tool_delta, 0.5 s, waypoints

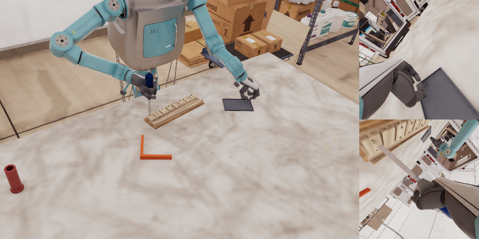R -69 881 1211, 27 1 -96, 96 -3 27, 0, tips 36 63 103, 20 35 71, 5 34 71. L 415 1038 1435, 0 100 0, -99 0 -13, 0, tips 18 -36 106, 18 -59 108, 6 -43 74. Base. Camera 1060, 4 64 77, 100 -6 0

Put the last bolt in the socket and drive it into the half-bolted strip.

R499500500500501500500t498503499i501511484m501510487 L505497522500500500499t501500500i500500500m500500500
